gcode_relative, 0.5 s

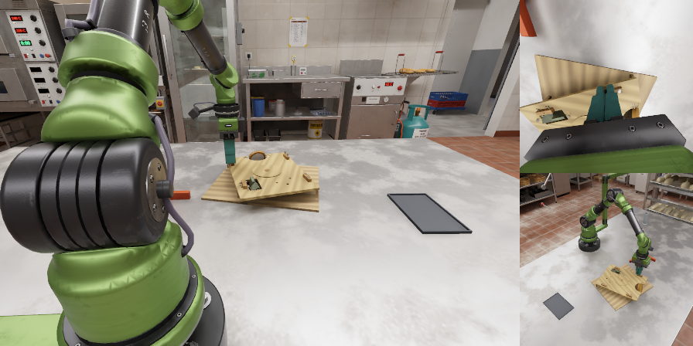R 476 -55 57, 0 0 -100, 99 12 0, 5. Camera -174 -122 314, 90 -2 -43, -3 -100 -1

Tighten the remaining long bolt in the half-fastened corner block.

G91 G1 X1.8 Y0.7 Z0.0 A-0.5 B0.0 C-16.0 S11.2
